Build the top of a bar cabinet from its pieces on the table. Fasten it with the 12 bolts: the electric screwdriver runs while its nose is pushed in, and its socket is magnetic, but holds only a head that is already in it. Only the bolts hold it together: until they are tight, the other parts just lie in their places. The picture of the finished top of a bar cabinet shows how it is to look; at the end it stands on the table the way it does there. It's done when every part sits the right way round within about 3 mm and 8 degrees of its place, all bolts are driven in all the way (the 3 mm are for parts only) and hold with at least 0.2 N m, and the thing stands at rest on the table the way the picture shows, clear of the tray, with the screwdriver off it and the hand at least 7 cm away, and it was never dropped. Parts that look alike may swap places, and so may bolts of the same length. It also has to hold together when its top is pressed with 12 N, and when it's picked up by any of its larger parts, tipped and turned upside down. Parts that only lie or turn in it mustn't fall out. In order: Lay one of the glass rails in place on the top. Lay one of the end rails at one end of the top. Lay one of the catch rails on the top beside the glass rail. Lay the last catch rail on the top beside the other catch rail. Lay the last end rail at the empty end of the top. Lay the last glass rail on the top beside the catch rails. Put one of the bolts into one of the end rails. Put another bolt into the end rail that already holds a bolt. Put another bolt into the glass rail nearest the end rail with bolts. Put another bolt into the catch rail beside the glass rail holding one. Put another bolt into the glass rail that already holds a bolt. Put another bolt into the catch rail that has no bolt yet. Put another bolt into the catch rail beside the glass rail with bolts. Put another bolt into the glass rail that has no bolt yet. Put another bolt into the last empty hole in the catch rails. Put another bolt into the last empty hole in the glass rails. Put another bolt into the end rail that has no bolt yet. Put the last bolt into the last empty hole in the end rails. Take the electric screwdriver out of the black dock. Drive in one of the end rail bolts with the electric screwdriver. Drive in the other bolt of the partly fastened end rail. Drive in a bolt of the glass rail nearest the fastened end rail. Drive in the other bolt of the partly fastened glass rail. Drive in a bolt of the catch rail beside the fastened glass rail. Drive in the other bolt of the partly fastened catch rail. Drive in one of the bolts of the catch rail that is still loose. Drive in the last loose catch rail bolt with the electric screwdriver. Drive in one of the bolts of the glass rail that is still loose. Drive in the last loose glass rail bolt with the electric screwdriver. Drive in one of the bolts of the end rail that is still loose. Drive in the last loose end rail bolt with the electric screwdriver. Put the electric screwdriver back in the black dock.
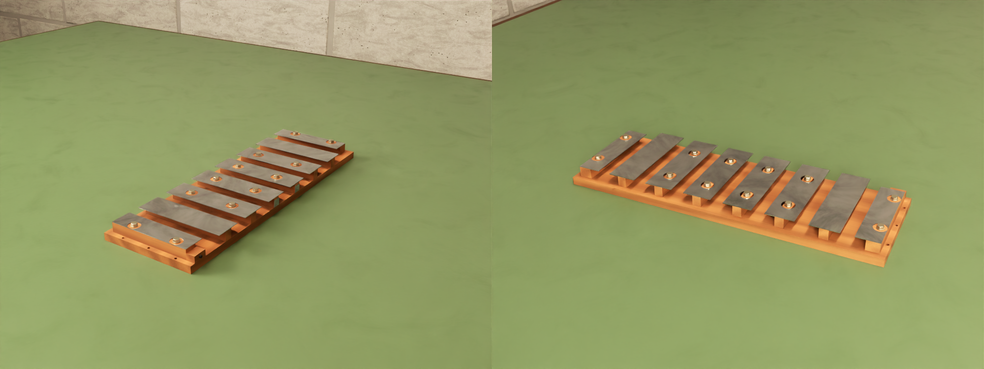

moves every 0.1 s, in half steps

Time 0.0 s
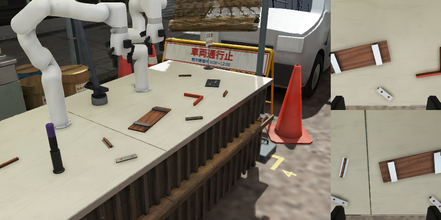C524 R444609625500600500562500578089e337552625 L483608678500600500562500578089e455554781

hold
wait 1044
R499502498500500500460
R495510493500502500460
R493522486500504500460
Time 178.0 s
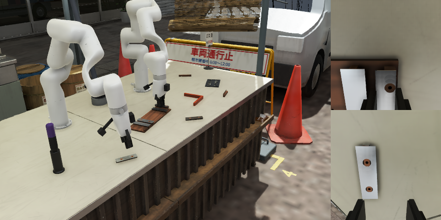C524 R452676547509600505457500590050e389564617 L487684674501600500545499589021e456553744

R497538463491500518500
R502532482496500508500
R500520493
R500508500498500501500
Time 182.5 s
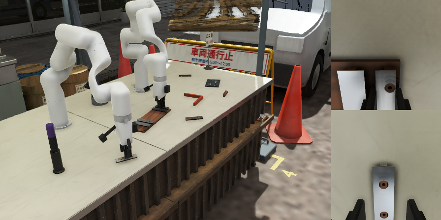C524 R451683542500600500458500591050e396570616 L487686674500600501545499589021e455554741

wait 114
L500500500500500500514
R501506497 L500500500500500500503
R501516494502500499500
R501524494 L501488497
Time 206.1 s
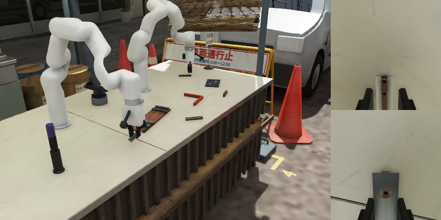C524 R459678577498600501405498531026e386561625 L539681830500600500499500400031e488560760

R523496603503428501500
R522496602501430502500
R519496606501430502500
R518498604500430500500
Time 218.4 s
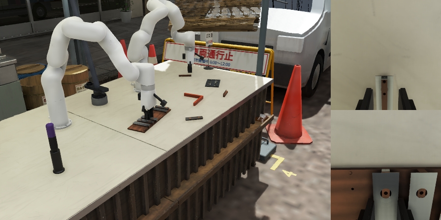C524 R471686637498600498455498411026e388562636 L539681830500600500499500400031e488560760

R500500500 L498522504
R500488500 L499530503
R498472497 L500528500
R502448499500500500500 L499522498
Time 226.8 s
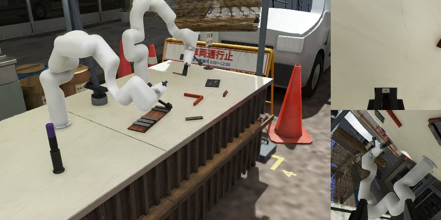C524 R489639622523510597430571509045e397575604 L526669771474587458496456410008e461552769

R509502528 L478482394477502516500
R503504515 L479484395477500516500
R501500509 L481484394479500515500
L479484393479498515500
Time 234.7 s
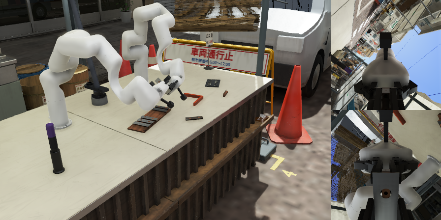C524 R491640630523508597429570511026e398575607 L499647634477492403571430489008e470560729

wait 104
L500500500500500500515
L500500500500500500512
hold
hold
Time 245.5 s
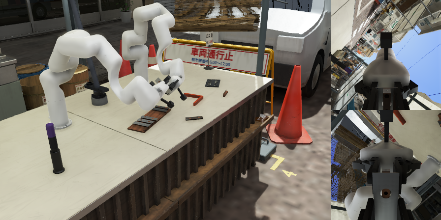C524 R491640630523508597430570511026e398575607 L498647634477492403571430489021e470560729

hold
hold
R498502497 L502500503
R494506485494498499500 L506502523501500497500
R487512477483496500500 L515504543501502494512
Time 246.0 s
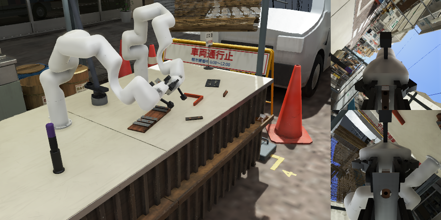C524 R491640629523510597430570509026e398575607 L499647636477492403570429489020e470560730

R484528494466490499500 L527508554503504486500
R480546521447484498500 L539512556505510475500e510500508
R477562538433478498500 L556518561509516460500
R475568534420476497500 L570524566513522445500
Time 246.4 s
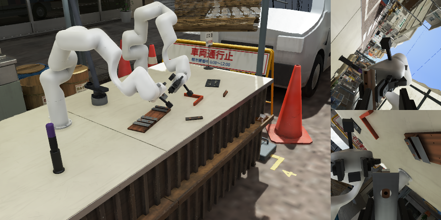C524 R487650631513542590431569478026e395570614 L507649648470500405555419483032e473560732

R473570538416474497500 L579526572515526437500
R474570540416476497500 L577526573515530437500
R473570538414476496500 L583526574513530435500
R472566541417476496500 L584528573513534435500e523514487
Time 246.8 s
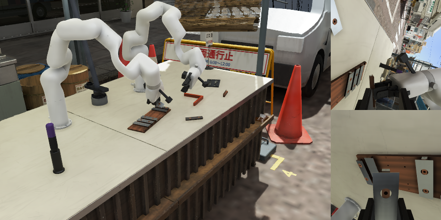C524 R481665639501585552441542431026e389562628 L523655663459526413509406468032e478561733

R475562537422476496500 L583526571513538435500
R478560532431480494500 L582524570515538437500
R487556526449486496500 L580524566517540437500
R493550517469490497500 L580524566517544437500
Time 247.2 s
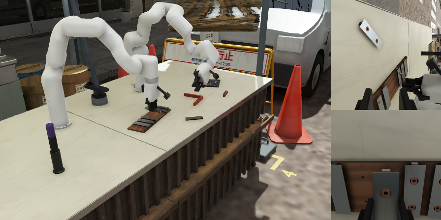C524 R476678646499600506454505412026e387561640 L541660678456555429456418464032e482564731

R497536502484496499500 L581528568517546440500e515518480
R497524502 L583528567519546443500
R498512501 L581528568521552442500
L582526572522554444500
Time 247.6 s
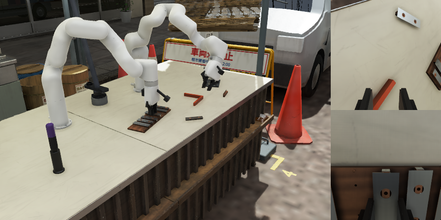C524 R476683646500600499455499411026e389563642 L558666693464581453416451479032e485568727

L580524574524552450500e505516479
L582522572526556450500
L582522570529558453500
L580524566530556460500
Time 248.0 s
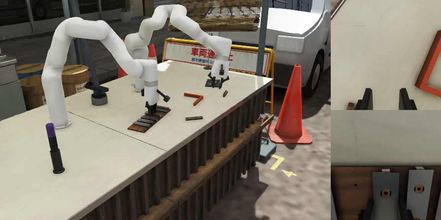C524 R476683646500600499455499411026e389563642 L575671709483596480402485512032e487571724

L567532556528548466500
L554536543525538473500e505526472
L531538524516524484500
L513534508507512493500
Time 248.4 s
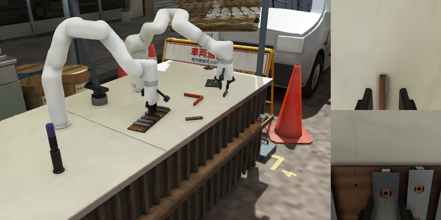C524 R476683646500600499455499411026e389563642 L587678718498600499408498539032e489576719

L506520505
L500508500501500497500
hold
hold
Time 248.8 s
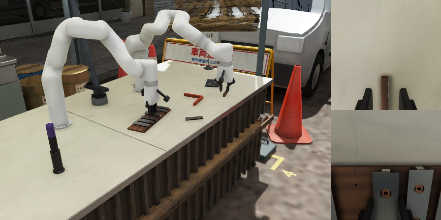C524 R476683646500600499455499411026e389563642 L588680719500600500408500540032e490577719

hold
hold
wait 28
R500504500
R500510500
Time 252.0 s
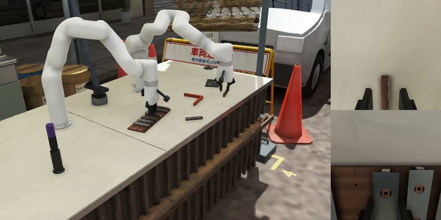C524 R476683646500600499455499411026e389563642 L587680719500600500408500540032e490577718

R500512500
R500510500
R500508500
R498506501
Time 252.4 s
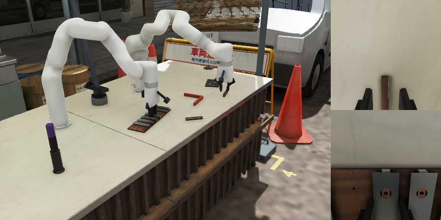C524 R476685646500600499455499411026e390564642 L587680719500600500408500540032e490577718

R498506501
hold
hold
hold
hold
hold
hold
hold
hold
hold
hold
hold
hold
hold
hold
hold
R500504500
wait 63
R500504500500500500515 L502504499
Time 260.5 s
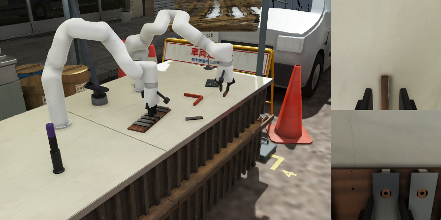C524 R476686646500600499455499411026e390564642 L587680719500600500408500540032e490577718

R500504500500500500504 L503516501501500502500
R500500500 L504528502501498502500
R500488500 L504530502
R500470500 L503526501500500500500
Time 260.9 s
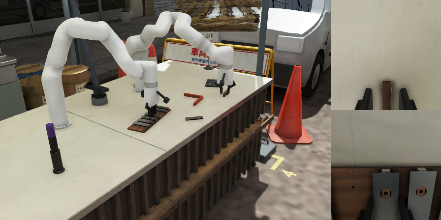C524 R476684646500600499455499411026e390564642 L588686719499600501408499539032e492580718

R503444501 L500522500
R500430500 L501514502
R500422500
R499432498 L499502498500500500468
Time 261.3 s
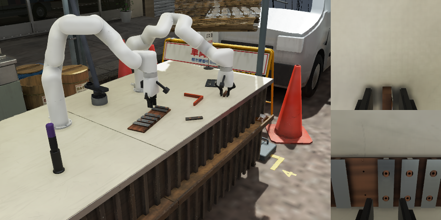C524 R476669646500600500455500411031e383559640 L588689720499600501408499539032e493581717

R502450499
R499472498
hold
R500498500
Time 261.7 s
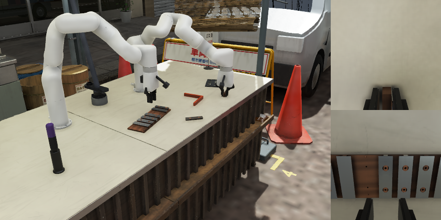C524 R476664646500600499455499411031e380558639 L588688720499600501408499539012e493581717

hold
hold
hold
hold
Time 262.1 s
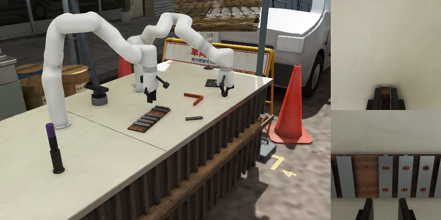C524 R476664646500600499455499411031e380558639 L588688720499600501408499539010e493581717

hold
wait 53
R500496500502502499508 L500494500
R501486504508508497500 L500474500
R501470509514518493500 L498452497498498501500e485484503
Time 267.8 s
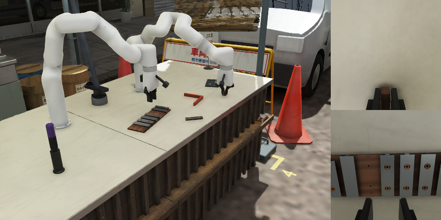C524 R476662647502600503451504413036e379557639 L588685719499600500408499539010e493580718

R501450516526534489500 L488444489498494504500
R500432522537548487500 L468450478495490511500
R504416524546556485500 L445458465494482519500
R503412529551558486500 L426466456493474525500
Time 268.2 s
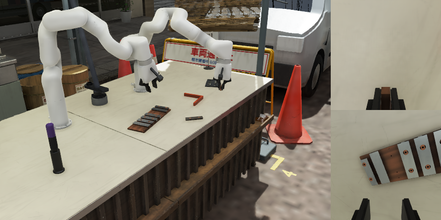C524 R476647652517595528426531440039e368553635 L579675714490599496405491529010e487575719

R506410530554560487500 L415472447492472527500
R506412530555558491500 L412470446493472529500e473480507
R503422529553550495500 L409470449497472531500
R505442525547540497500 L410468448498474533500
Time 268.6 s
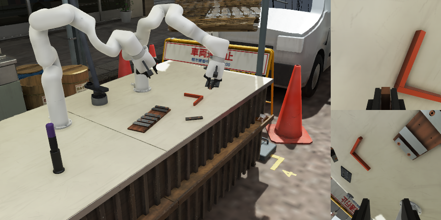C524 R477629658538577550414549490039e355551631 L560668703471595488404472509010e481569721

R511476526533528499500 L412468449502476535500
R515506529517516500500 L409464446505476535500e482490502
R515520526507506500500 L409462442508478533500
R513514515 L409464442511480534500
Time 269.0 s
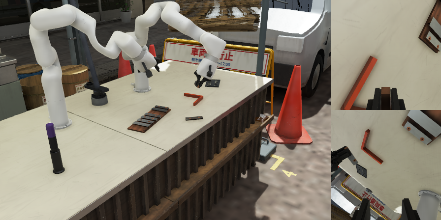C524 R480630663544571555413550505039e355551632 L541661691452586486414450491010e476566723

R508508504 L410468443513482533500
L410470443514484531500e486502490
L411468445517486532500
L413468444520488532500
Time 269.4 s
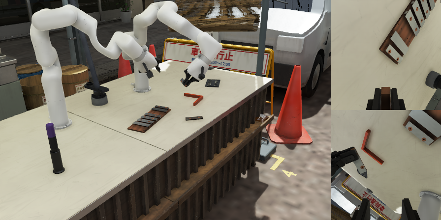C524 R481630664544571555413550505039e357551632 L522654679435575489429435475010e473565722

L411466445522490531500
L408466444523492530500
L409464446527492528500e488512479
L415466451528494527500
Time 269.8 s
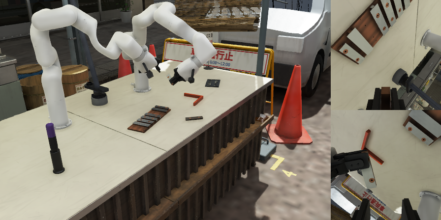C524 R481630663544571555413550505039e357551632 L503646668421562497445428457010e470566719

L417468453527498525500
L427472458524500520500
L450480469518500512500
L470490482511500509500
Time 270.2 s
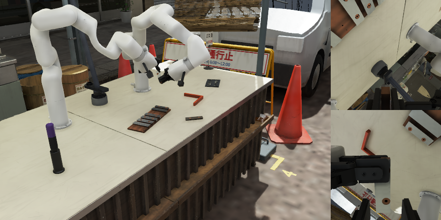C524 R481630664544571555413550505039e357551632 L489641660414552506454430446010e469569716

L487496492
L496500498501500502500
hold
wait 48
R502504503
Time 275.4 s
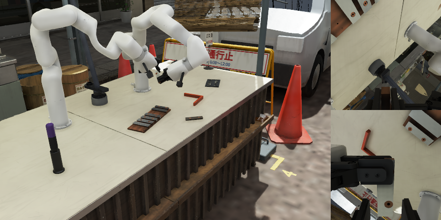C524 R481630663544571555414550505039e356551632 L488641659414550506455430445010e469569715

R507510507501504497500
R511514512501506497500
R511516512
R510512508
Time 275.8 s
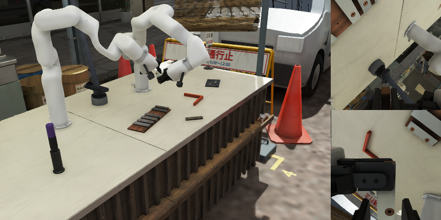C524 R483633665546570554414551508039e359551633 L488641659414550506455430445010e469569715

hold
hold
hold
R500498500500500500461
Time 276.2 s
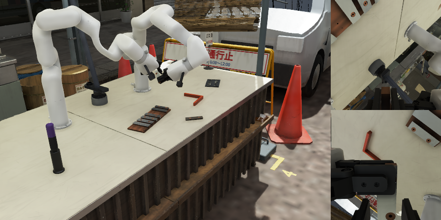C524 R483634666547570554414551508039e360552633 L488641659414550506455430445010e469569715

hold
hold
R500500500
hold
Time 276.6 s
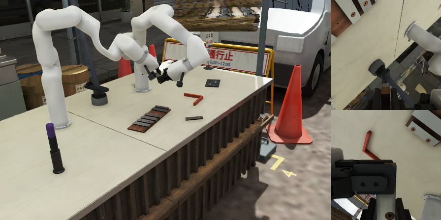C524 R483634666546570554414551508022e360552633 L488641659414550506455430445010e469569715

hold
hold
hold
hold
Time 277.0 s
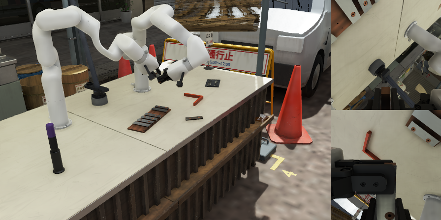C524 R483634666546570554414551508021e360552633 L488641659414550506455430445010e469569715

hold
hold
hold
hold
L500500500
hold
hold
hold
hold
hold
hold
hold
hold
hold
hold
hold
hold
hold
L500500500500498500500
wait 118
R500500500500500500514
R500500500500500500507
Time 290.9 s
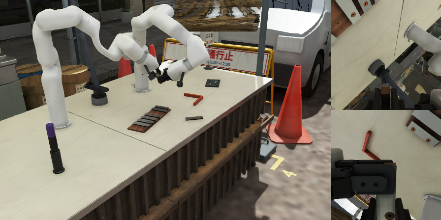C524 R483634666546570554414551507021e360552633 L488641659414550506455430445010e469569715

hold
hold
hold
R500502500
